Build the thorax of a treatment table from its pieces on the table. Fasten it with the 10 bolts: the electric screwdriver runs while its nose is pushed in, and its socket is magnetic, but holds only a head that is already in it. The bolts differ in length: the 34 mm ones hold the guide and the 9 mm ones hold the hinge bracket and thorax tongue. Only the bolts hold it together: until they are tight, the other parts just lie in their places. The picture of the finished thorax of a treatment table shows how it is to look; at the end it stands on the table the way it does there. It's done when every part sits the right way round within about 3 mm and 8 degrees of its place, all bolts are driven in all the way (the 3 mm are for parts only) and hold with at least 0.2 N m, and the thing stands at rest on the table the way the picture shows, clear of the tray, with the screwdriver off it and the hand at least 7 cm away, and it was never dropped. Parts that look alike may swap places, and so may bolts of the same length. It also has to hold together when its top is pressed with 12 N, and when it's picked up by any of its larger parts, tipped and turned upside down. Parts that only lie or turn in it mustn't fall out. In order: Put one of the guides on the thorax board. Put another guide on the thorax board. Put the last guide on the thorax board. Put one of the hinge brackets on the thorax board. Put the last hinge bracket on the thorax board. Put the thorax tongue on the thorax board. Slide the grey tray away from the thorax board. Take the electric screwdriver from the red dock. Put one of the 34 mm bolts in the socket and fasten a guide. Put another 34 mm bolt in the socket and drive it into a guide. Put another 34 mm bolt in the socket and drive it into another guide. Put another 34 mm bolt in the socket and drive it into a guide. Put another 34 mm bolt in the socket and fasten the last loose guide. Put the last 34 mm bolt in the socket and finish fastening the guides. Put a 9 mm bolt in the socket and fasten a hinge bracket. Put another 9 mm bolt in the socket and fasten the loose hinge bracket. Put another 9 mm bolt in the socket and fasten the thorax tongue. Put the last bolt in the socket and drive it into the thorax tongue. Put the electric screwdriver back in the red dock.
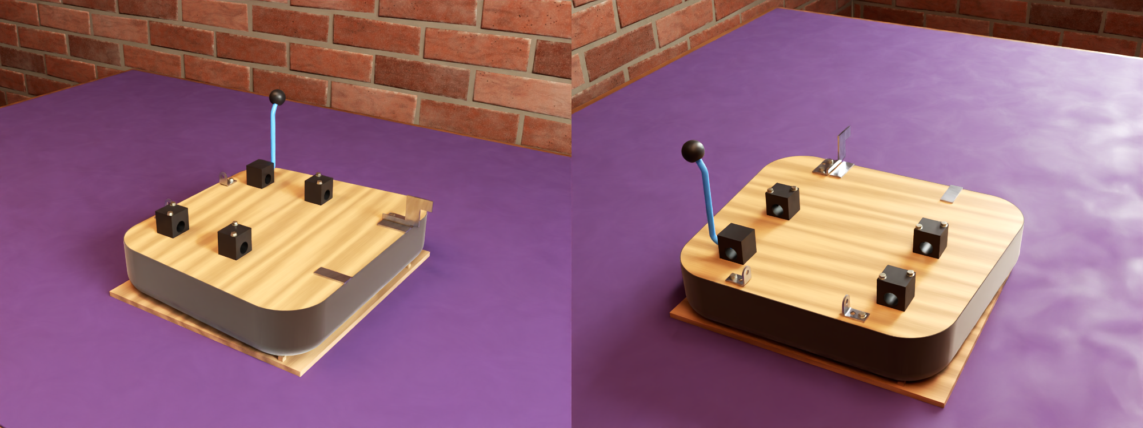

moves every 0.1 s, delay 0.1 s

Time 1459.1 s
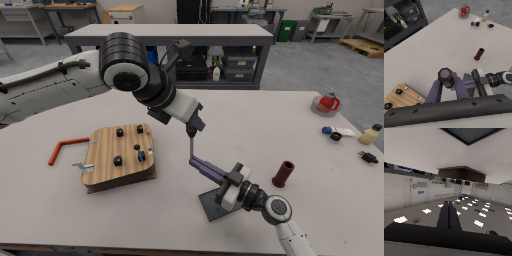C541 R500612337420501560440500420002e575617225 L504579341536579550581500442031e408542296

L498500502499482500500
L498500501500482500500
L498500500500482499500
L497499500500482499500
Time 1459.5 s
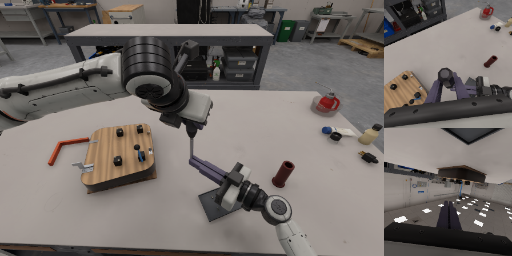C541 R500612337420501560440500420003e574617225 L502579342521579558594500467031e416541299

L498499500499482500500
L498500500499482500500
L498500500500483499500
L497500500500485499500e516490503
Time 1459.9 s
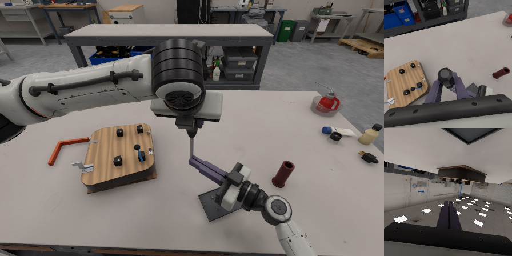C541 R500612337420500560440500420002e574617225 L501579342504579561600500494031e426539302

Re500500501 L499500500500494500500e505486500
L501500499500503500500
Le493497498
Re500499501 L501498500499502499500
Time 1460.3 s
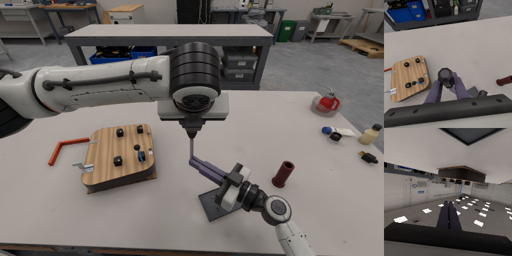C541 R500612337420501560440500420002e575618225 L501578342500579562600500501031e426535302

hold
hold
L500501499500500500500
hold
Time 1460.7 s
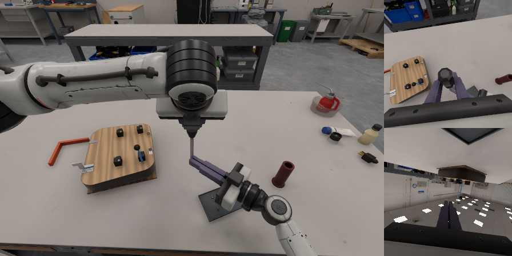C541 R500612337420500560440500420002e575617225 L501579342500579561600500500031e426534302

hold
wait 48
R500500500500500500514
R500500500500500500512
hold
